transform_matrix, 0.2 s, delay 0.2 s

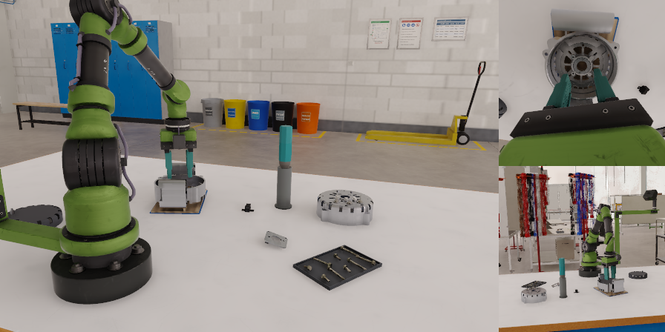R 400 65 84, 0 0 -100, 54 -84 0, 44. Camera -504 -452 383, 91 31 -26, 33 -94 1
matrix: 0.839 0.544 0.000 0.400 0.544 -0.839 0.000 0.065 0.000 0.000 -1.000 0.084; gripper: 0.044

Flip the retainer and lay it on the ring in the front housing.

matrix: 0.772 0.636 0.000 0.397 0.636 -0.772 -0.001 0.025 0.000 0.001 -1.000 0.094
